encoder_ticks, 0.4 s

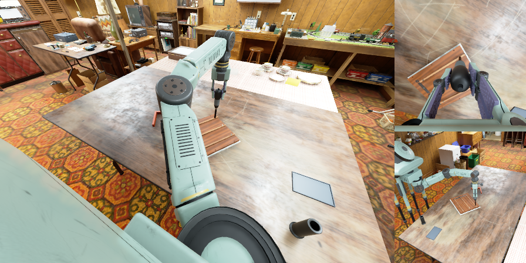R joints -50 107 91 55 75 99 -30, 832 236 953, 1 -1 -100, 41 -91 1, 36. Torso joints 608. Base. Head 28 47. Camera 225 37 1338, 60 32 -73, 47 -88 0
1480,3268,3082,2671,2902,3170,1701,36,608,0,0,2048,2369,2584

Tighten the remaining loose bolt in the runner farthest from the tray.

1483,3265,3086,2668,2904,3172,1703,0,608,0,0,2048,2370,2584
